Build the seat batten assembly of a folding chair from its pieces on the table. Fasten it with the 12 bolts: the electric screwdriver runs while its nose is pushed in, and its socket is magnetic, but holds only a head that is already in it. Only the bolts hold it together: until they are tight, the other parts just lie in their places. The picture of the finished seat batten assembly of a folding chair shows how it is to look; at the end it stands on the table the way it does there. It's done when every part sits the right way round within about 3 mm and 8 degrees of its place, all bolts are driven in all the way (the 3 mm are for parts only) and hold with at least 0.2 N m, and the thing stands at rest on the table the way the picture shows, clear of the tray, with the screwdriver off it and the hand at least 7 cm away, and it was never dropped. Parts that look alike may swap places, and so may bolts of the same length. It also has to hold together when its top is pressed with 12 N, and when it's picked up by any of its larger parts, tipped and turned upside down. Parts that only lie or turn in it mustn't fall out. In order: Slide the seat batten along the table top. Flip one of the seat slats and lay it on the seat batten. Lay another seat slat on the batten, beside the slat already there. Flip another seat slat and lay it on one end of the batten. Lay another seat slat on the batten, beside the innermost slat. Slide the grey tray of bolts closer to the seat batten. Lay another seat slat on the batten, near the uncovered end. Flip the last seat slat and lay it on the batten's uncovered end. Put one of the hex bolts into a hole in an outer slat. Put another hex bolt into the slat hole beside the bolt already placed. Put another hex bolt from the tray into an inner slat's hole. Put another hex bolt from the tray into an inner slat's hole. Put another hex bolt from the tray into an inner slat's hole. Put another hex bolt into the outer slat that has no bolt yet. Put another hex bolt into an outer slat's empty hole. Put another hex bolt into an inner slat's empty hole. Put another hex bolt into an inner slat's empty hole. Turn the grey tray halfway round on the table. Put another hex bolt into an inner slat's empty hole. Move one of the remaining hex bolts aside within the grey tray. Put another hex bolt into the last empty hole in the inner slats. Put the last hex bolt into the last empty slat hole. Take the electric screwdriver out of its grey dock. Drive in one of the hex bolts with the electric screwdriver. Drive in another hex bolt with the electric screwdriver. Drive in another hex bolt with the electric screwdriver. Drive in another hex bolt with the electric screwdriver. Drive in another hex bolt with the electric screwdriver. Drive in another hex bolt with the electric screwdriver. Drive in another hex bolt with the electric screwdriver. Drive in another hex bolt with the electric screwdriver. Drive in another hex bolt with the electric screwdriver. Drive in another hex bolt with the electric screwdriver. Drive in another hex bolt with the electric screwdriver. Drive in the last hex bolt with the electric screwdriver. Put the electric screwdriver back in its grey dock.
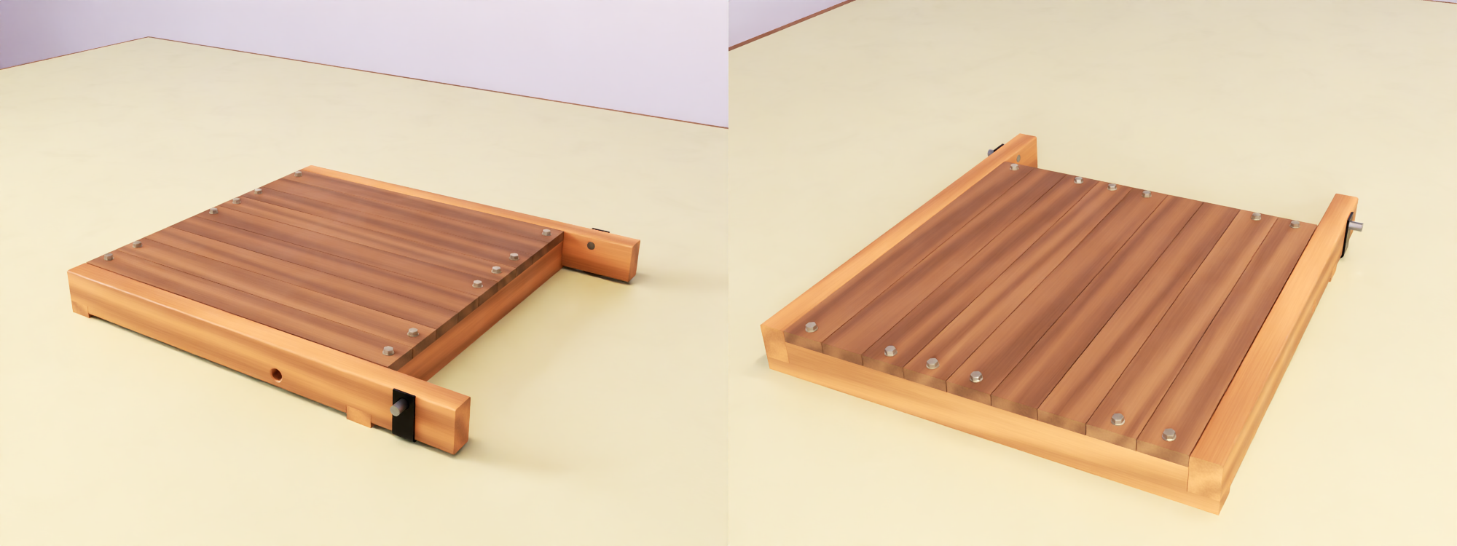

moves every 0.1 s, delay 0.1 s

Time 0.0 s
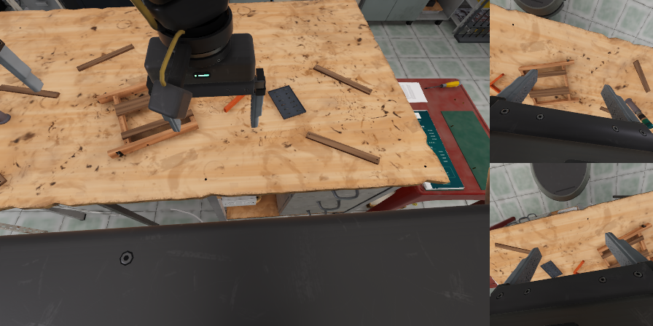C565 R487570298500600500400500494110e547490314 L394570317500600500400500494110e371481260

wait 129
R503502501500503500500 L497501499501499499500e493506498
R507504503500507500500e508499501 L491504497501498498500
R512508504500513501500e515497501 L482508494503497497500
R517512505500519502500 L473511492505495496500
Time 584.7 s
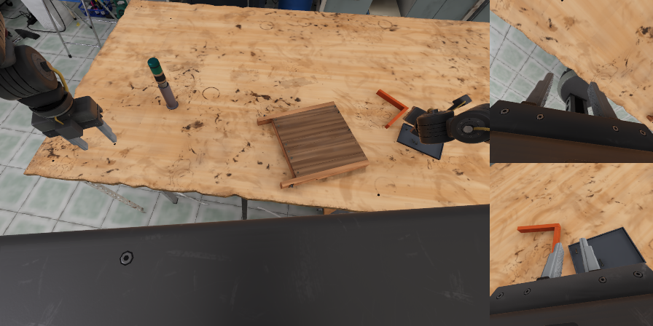C565 R650646360550562561577500436028e650561276 L406617319500600500595500532060e356536288

R500474500e499472501 L500473500e500472501
R500473499e499472500 L500474499e499473501
R499473500e499473499 L500474500e499473501
R500480499e499479499 L500480500e499479501
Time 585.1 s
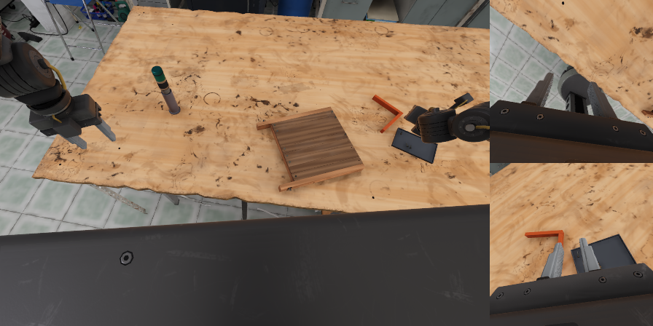C565 R650645360550562561577501436028e650560276 L406616319500600500595500532060e357534288

R500488500 L500487500
hold
hold
hold
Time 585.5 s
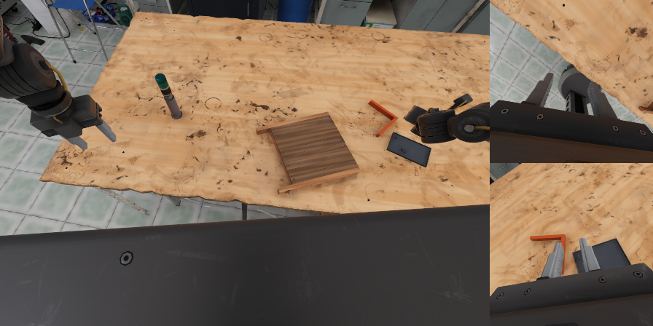C565 R650645360550562561577500436028e650561276 L406617319500600500595500532060e357535288

hold
hold
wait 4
R500501500
R500505499
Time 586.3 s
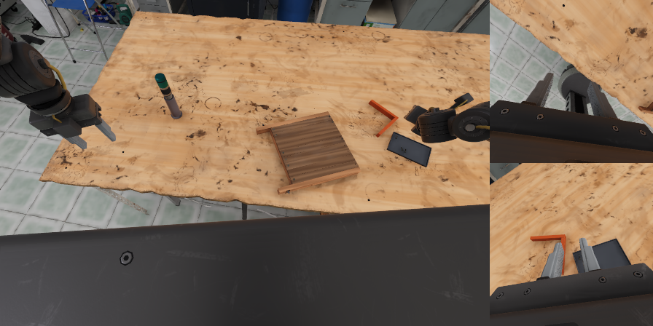C565 R650645360550562561577501436028e650560276 L406616319500600500595500532060e357535288

R500512499
R500523499
R500533499
R500540498
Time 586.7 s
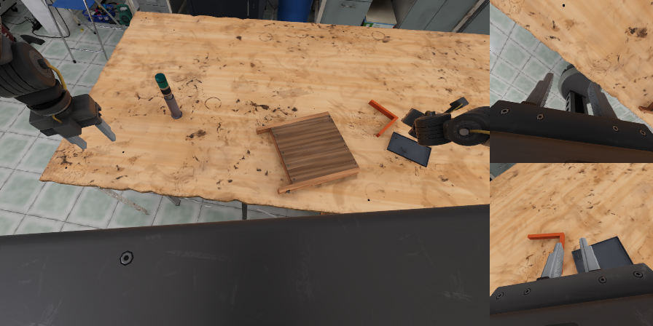C565 R650650360550562561577501436028e649563278 L406616319500600500595500532060e357535288

R500543498
R499539498
R498533499
R498522499
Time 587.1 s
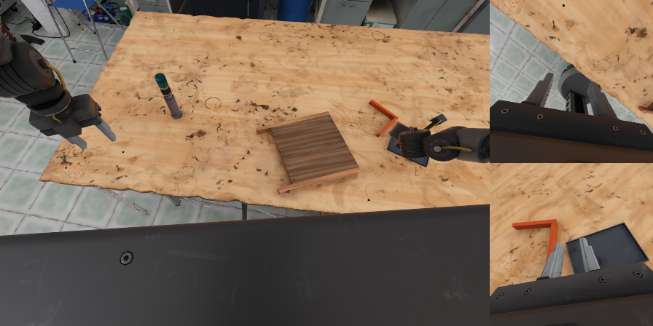C565 R650667359550562561577500436028e644572283 L406616319500600500595500532060e356535288

R499514499
R500505500e497501505
hold
hold
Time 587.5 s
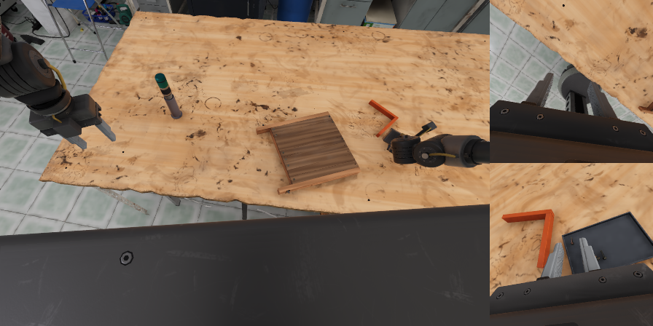C565 R649674359550562561577500436028e641576286 L406616319500600500595500532060e357535288

hold
R500500500
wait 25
R500500500500500500481
R501500501500499500500
R503501503500498500500
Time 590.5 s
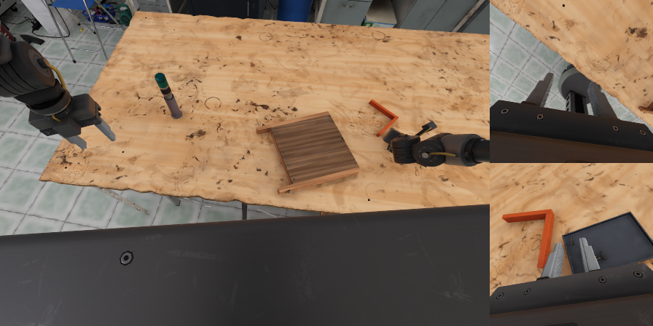C565 R649674359550562561577501436028e641576287 L406616319500600500595500532060e357535288

R504502504500498500500
R504502505500498500500
R504502505499498500500
R504502505500498500500
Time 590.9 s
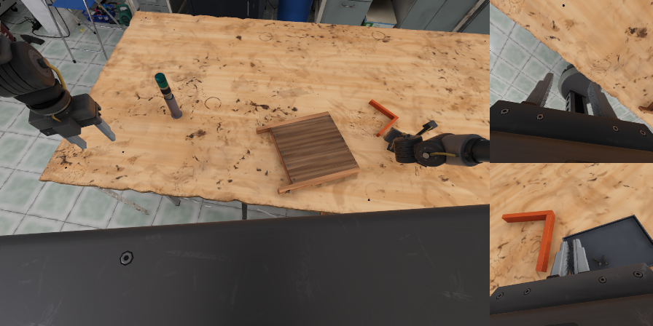C565 R651675361548562562579500439009e641576287 L406616319500600500595500532060e357535288

R504502504500498500500
R504502503500497500500
R503502503
R502502503500498500500
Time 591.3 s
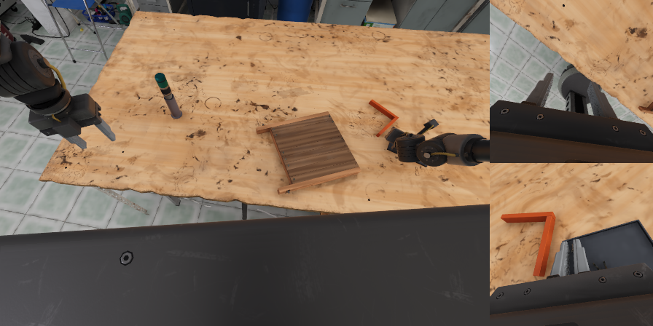C565 R653676363546562564581500441009e641576287 L406616319500600500595500532060e357535288

R501503502
R501504500
R501505500
R501505500
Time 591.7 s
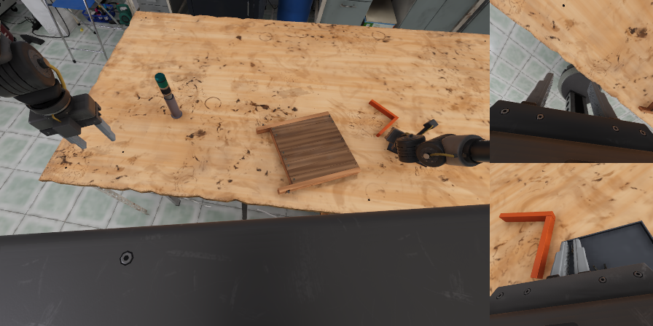C565 R653678363545562564582500442009e640578288 L406616319500600500595500532060e357535288

R500504500
R500504500
R500504500
R500504500
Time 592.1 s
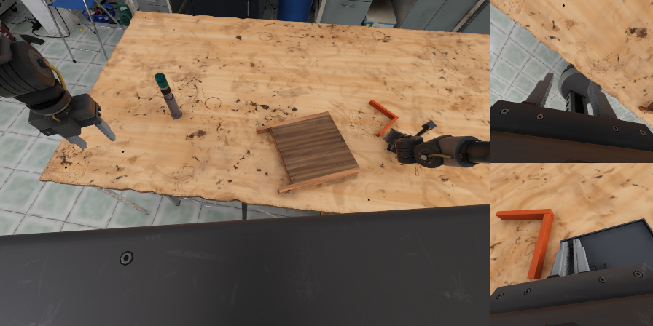C565 R653679363545562564582500442009e639579288 L406616319500600500595500532060e357535288

R500500500
hold
hold
hold
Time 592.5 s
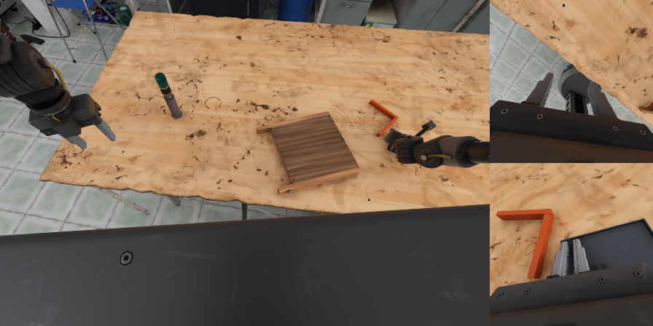C565 R653679363545562564582500442009e639579288 L406616319500600500595500532060e357535288

hold
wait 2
R500500499500499500500
R499500498500497500500
R499500498500496500500
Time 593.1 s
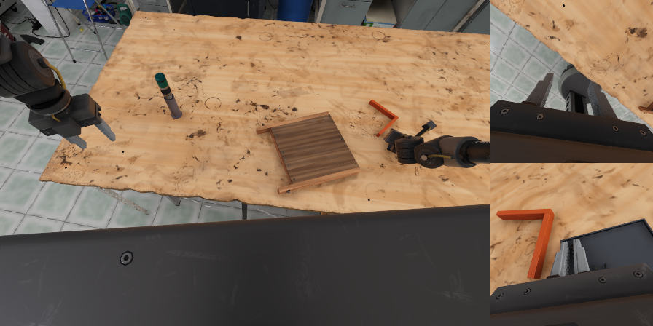C565 R653679363545562565582500443009e639579288 L406616319500600500595500532060e357535288

R499500498500496500500
R500500499500497500500
hold
R500502500
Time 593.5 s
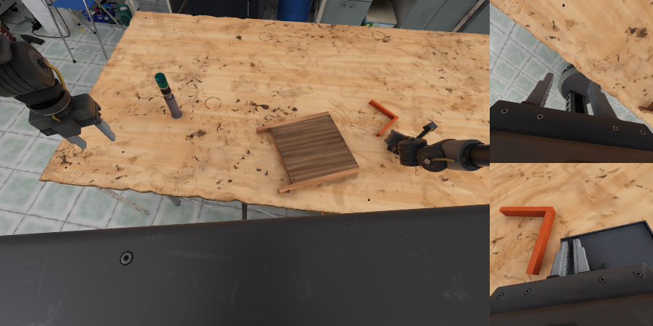C565 R653679363541562567585500447009e640578287 L406616319500600500595500532060e357535288

R499503500
R499504499
hold
hold
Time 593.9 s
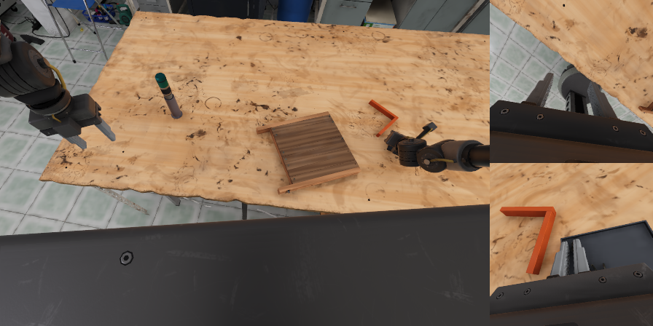C565 R653679363542561567585500447009e640579287 L406616319500600500595500532060e357535289

R500504500499500501491
hold
hold
hold
hold
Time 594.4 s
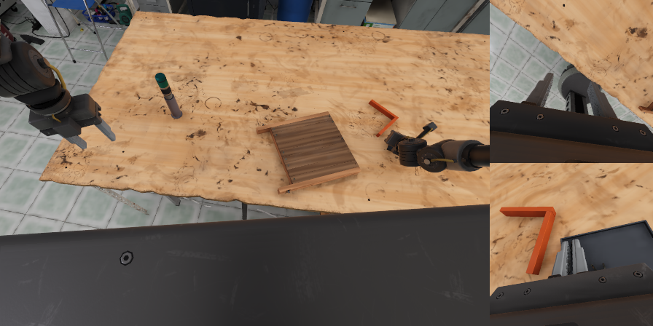C565 R653679363542562567585500447006e640579287 L406616319500600500595500532060e357535289

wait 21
R500503500
R499500500
R497496499499500502500
R491488498497500504500
R483480496495500507500
R473475494492500511500
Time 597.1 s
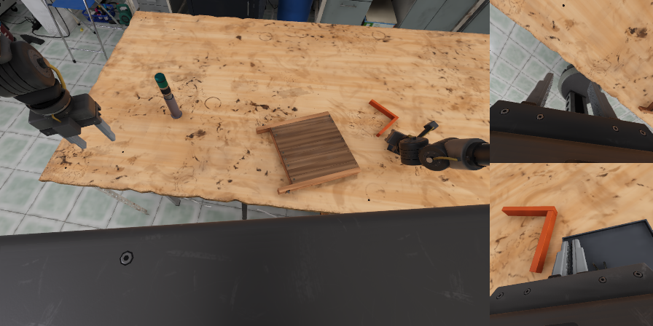C565 R650676362539565565585502447006e643573285 L406616319500600500595501532060e356535288

R465475493489500515500
R457477493486500518500
R453481492484501519500e500479508
R450484491482502518500
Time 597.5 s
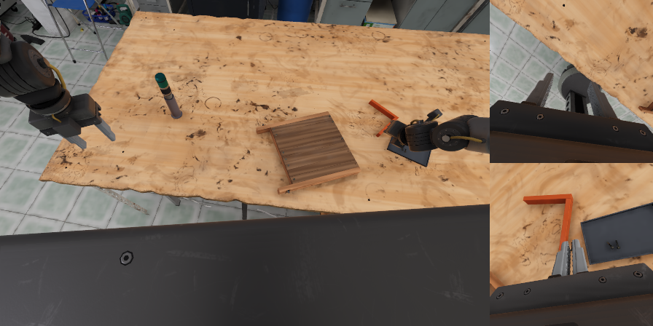C565 R637667360525579556584511446006e646566283 L406616319500600500595500532060e357535288

R449487490480504516500
R448493487478506513500
R448499485477507511500
R451505485478508508500
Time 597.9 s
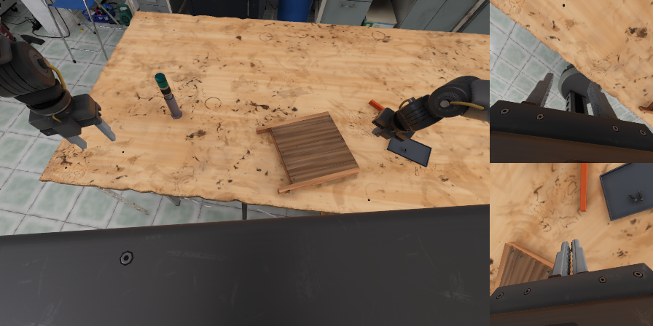C565 R614662355506596528577514437006e640561295 L406616319500600500595500532060e357535288

R455509487479508506500e467505539
R463511489483506505500
R472510492488504503500
R483509494493502502500
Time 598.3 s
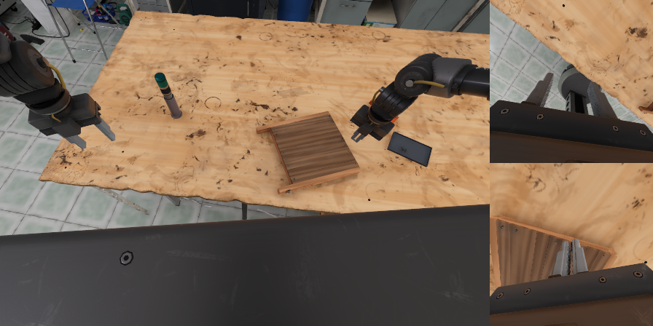C565 R597665349498600502569502428006e628564308 L406616319500600500595500532060e357534288

R493507497497501501500
R498504498
hold
R500500500
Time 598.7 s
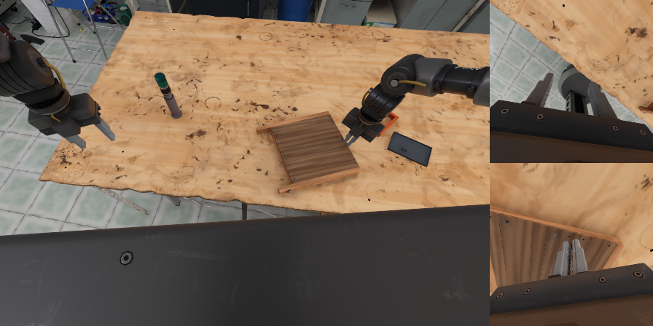C565 R593667348497600497568500427006e626565309 L406616319500600500595500532060e356534288

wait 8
R501501501
R502503502
R502504503
R502504503
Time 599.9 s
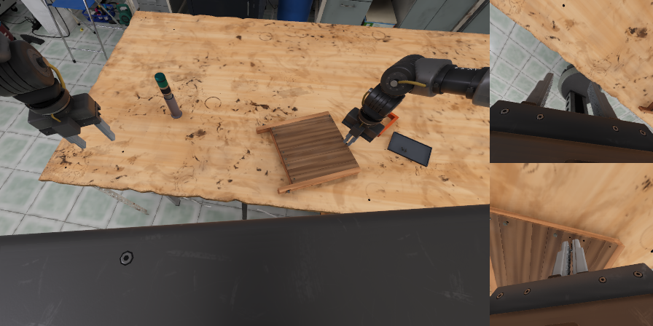C565 R594668349497600497568500427006e626566310 L406616319500600500595500532060e357534288

R502504503
R502504503
R501504502
R500504501
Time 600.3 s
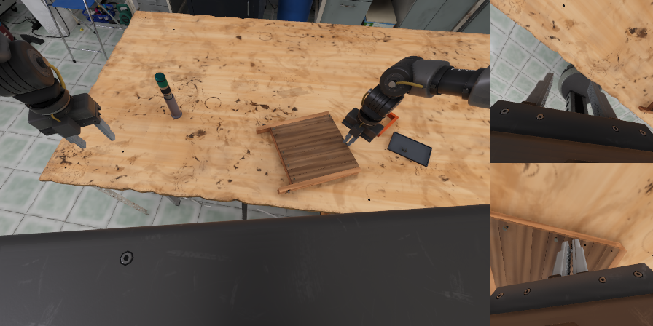C565 R595670350497600497568500427006e625566310 L406616319500600500595500532060e357534288

R499505500
R500500500
hold
R500500500
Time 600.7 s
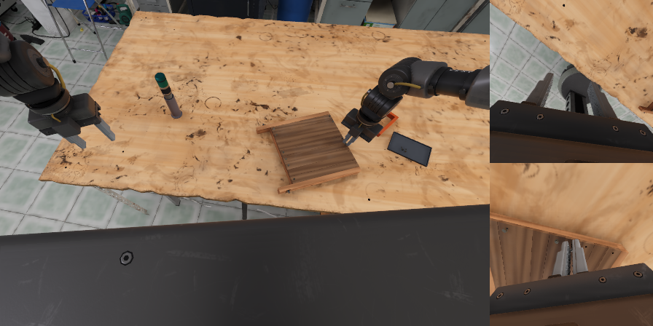C565 R595670350497600497568500427006e625567310 L406616319500600500595500532060e357534288

hold
hold
hold
hold
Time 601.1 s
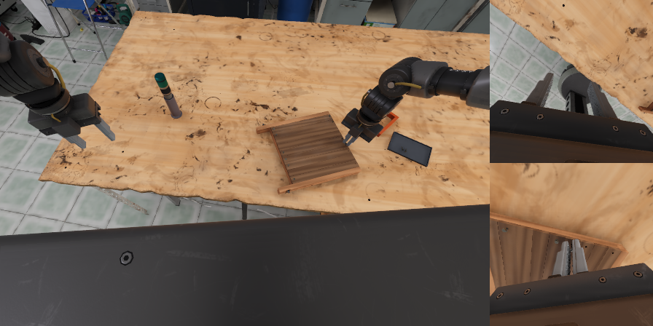C565 R595670350497600497568500427006e625567310 L406616319500600500595500532060e357534288

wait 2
R499500501501500501500
R499501501
hold
R500501499
